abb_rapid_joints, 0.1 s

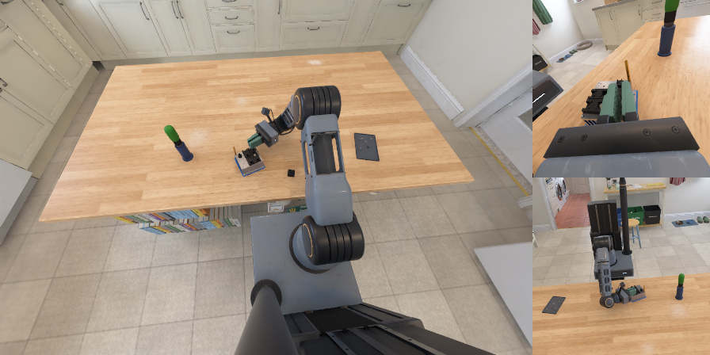R joints -1 57 88 63 101 31, 474 167 76, -48 87 -9, 88 48 -1, 7. Torso joints 405. Base. Camera 4 159 653, 47 -5 -88, -11 -99 0
MoveAbsJ [-0.5,57.1,87.9,62.8,101.3,31.3], vmax, fine, tool0;
g_MoveTo 6.8;
Set_torso [404.9];
Set_base [0.0,0.0,0.0];

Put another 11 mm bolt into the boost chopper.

MoveAbsJ [-0.5,57.6,87.7,62.8,101.3,31.1], vmax, fine, tool0;
g_MoveTo 0.0;
Set_base [0.1,0.0,0.0];
